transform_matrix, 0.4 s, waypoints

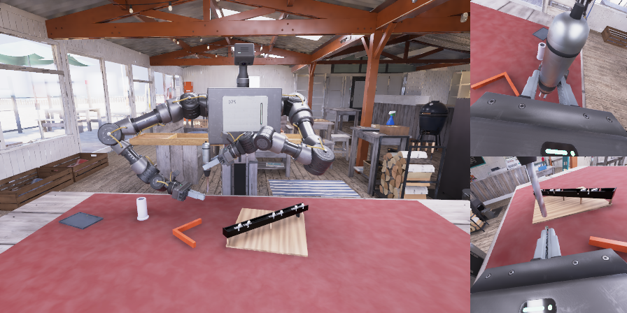R 276 -215 77, 33 91 -24, 94 -34 -1, 2. L 286 -191 225, -8 -88 -48, -100 9 0, 35. Base. Camera 1359 -188 527, -96 11 -24, 11 99 0
right matrix: 0.085 0.941 0.328 0.276 0.219 -0.339 0.915 -0.215 0.972 -0.006 -0.235 0.077; gripper: 0.002
left matrix: -0.043 -0.996 -0.078 0.286 -0.474 0.089 -0.876 -0.191 0.879 -0.001 -0.476 0.225; gripper: 0.035
base: 0.000 0.000 0.000

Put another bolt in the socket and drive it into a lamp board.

right matrix: 0.085 0.940 0.329 0.280 0.219 -0.340 0.914 -0.201 0.972 -0.006 -0.235 0.077; gripper: 0.000
left matrix: -0.033 -0.996 -0.084 0.286 -0.462 0.090 -0.882 -0.191 0.886 0.009 -0.463 0.222; gripper: 0.000
